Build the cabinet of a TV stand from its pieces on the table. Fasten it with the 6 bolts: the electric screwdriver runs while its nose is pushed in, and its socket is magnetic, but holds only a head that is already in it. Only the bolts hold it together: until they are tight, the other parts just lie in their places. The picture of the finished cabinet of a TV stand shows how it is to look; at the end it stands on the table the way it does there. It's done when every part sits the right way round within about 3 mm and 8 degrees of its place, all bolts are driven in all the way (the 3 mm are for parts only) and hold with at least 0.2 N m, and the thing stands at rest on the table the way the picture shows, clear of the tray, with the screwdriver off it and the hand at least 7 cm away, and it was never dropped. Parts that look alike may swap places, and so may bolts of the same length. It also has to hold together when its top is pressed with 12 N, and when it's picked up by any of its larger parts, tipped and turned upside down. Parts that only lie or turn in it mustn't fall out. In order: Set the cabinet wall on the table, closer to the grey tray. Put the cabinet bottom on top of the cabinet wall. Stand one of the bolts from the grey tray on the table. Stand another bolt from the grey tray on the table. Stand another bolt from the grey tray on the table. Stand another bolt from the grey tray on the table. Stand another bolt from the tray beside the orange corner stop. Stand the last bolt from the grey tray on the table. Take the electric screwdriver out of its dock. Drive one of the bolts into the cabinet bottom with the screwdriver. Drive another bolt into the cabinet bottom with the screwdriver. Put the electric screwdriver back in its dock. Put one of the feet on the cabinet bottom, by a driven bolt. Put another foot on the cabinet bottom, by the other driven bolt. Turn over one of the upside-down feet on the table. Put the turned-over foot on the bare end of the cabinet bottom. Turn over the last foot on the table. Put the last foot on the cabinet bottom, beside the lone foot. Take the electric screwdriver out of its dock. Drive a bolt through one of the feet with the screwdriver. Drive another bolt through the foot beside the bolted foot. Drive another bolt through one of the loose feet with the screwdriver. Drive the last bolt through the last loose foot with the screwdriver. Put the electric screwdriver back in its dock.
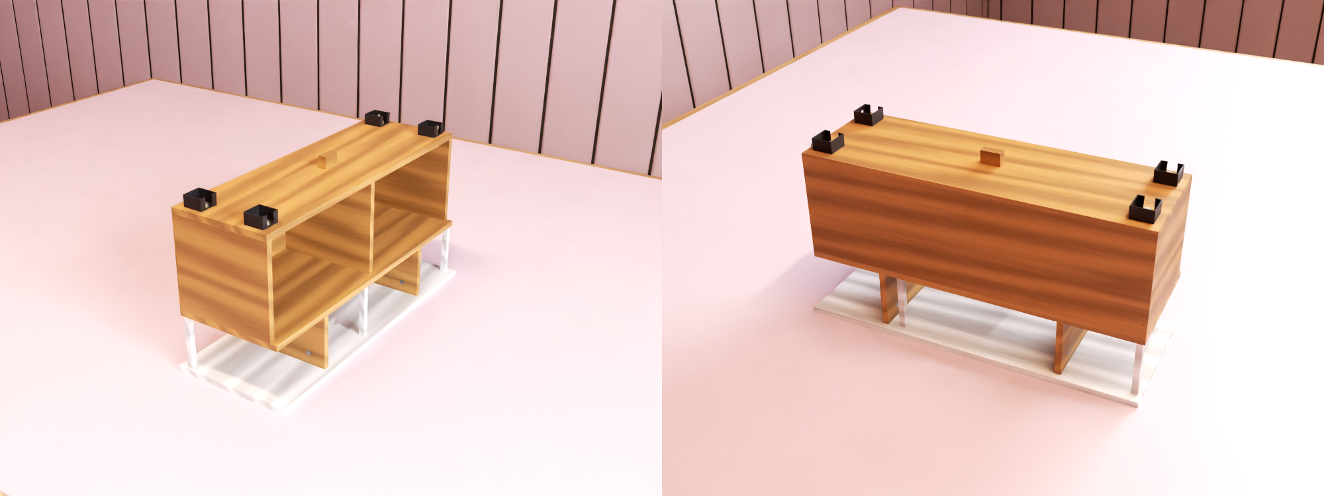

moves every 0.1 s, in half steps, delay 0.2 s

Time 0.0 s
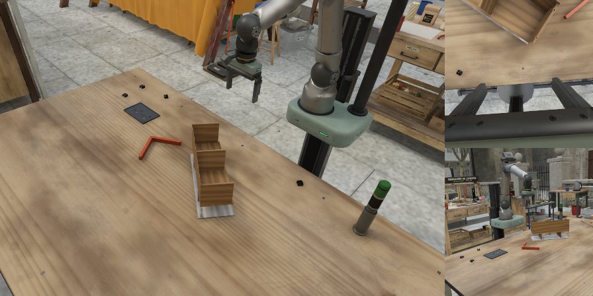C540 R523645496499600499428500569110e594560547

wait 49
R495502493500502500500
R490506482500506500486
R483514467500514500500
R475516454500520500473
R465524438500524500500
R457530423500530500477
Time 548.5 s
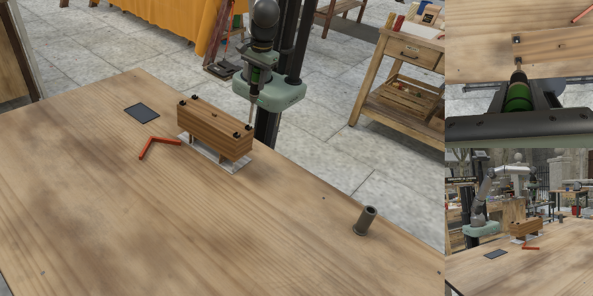C540 R533630485499600500427499568033e535571575

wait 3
R500500500
R500510502
R497522504498500498500
R498520502
hold
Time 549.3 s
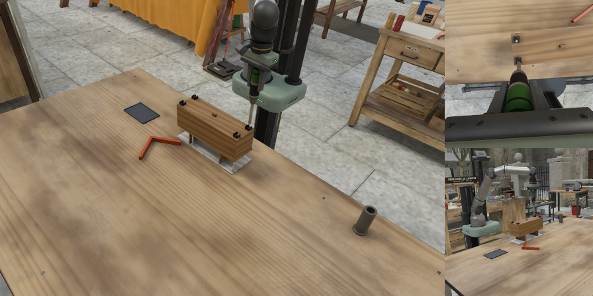C540 R533631485499600500426499568033e535571575

R500500500
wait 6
R500500502
R500502502498500500500
hold
hold
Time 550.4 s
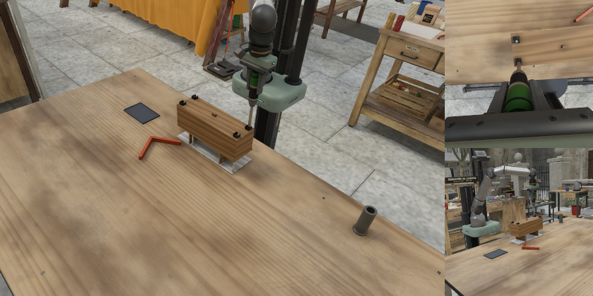C540 R532634485500600499426500568033e534571576

hold
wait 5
R500502500
R500506500
R500508500
R500510500
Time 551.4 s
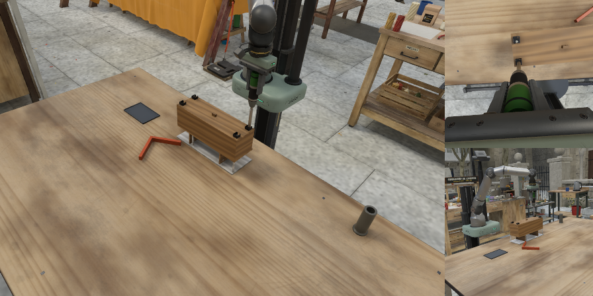C540 R532635485500600498426501568033e534570576

R500510500
hold
hold
R498508500
hold
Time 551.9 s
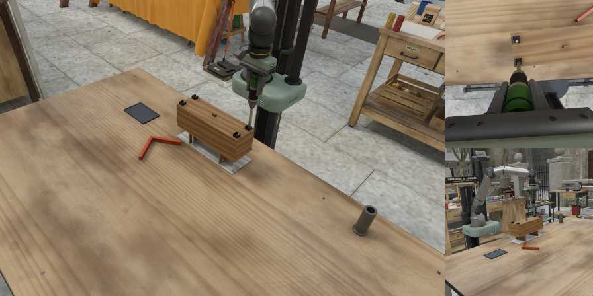C540 R532636486500600498426501568033e534570576

R500508500
hold
R500508500
hold
R498510500
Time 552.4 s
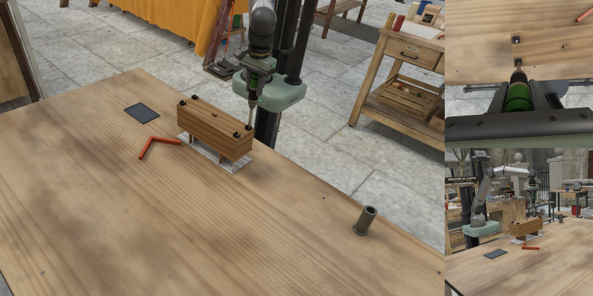C540 R532636486500600498426501568033e534570576

hold
hold
hold
hold
hold
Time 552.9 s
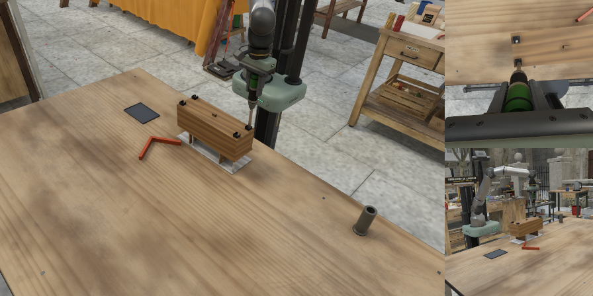C540 R532636486500600498426501568033e534570576

R500510500
hold
hold
hold
hold
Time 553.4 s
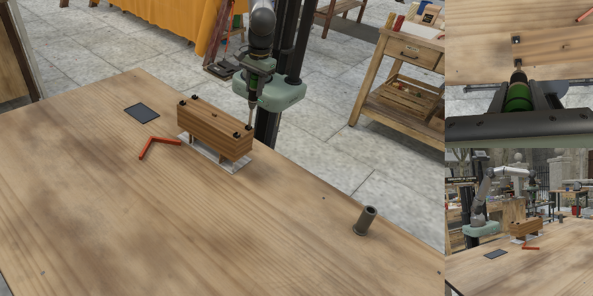C540 R532636486500600498426501568033e534570576

R500510500
hold
hold
R498510500
hold
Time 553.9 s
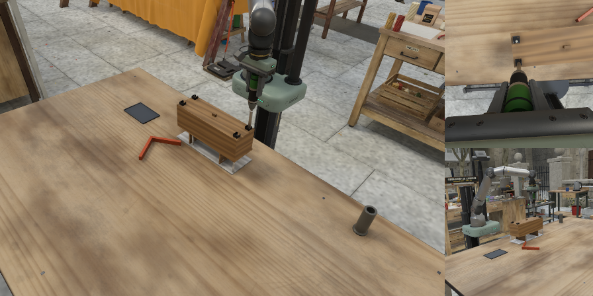C540 R532637486500600498426501568033e534570576

hold
hold
R500510500
hold
hold
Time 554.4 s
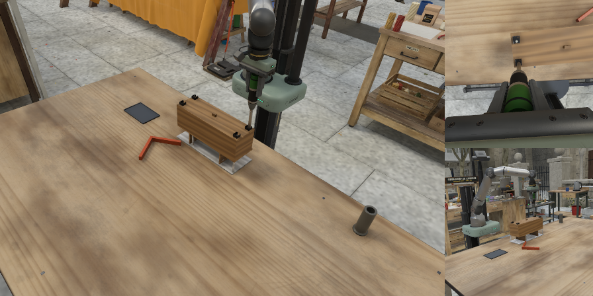C540 R532637486500600498426501568033e534570576

hold
hold
R500510500
hold
hold
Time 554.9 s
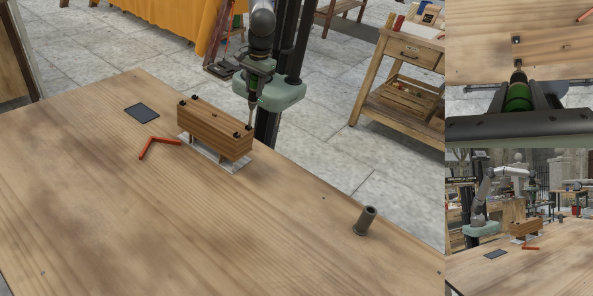C540 R532637486500600498426501568033e534570576

R498510500
hold
hold
R500510498
hold
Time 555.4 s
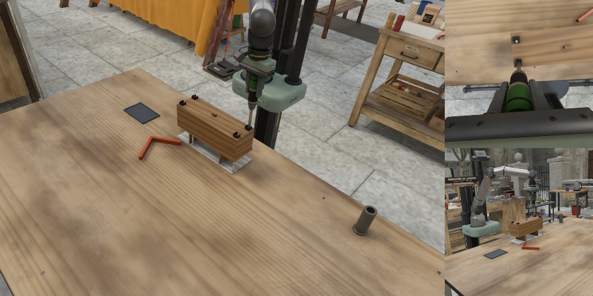C540 R532637486500600498426501567033e534571576

R500510500
hold
hold
hold
hold
